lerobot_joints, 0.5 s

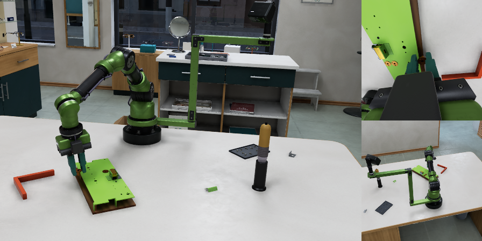R joints 3 50 -17 66 -10 87 -82, 506 -96 73, -12 7 -99, 59 -79 -13, 20. Camera 1586 345 612, -95 -10 -31, -12 99 4
{"j1.pos": 2.5, "j2.pos": 50.2, "j3.pos": -16.8, "j4.pos": 66.3, "j5.pos": -10.1, "j6.pos": 87.1, "j7.pos": -82.4, "grip.pos": 21}

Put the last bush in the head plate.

{"j1.pos": -4.4, "j2.pos": 56.1, "j3.pos": -11.2, "j4.pos": 54.1, "j5.pos": -14.9, "j6.pos": 95.2, "j7.pos": -87.3, "grip.pos": 0}
